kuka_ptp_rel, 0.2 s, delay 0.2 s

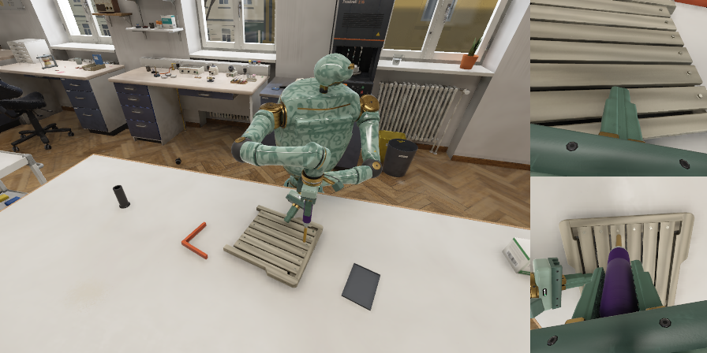R joints 97 37 -72 85 -143 132 -60, 571 -223 221, 0 1 -100, 86 -52 0, 30. L joints 61 -5 -90 87 26 -58 -114, 436 -247 42, 46 -69 -56, -83 -56 0, 0. Torso joints 250. Base. Camera 1166 -516 823, -79 18 -58, 22 97 0

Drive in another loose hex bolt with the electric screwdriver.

R: PTP_REL {A1 -0.59, A2 -0.59, A3 0.02, A4 -0.48, A5 -0.17, A6 -0.68, A7 0.41}
R: GRIP(20.1)
L: GRIP(0.1)
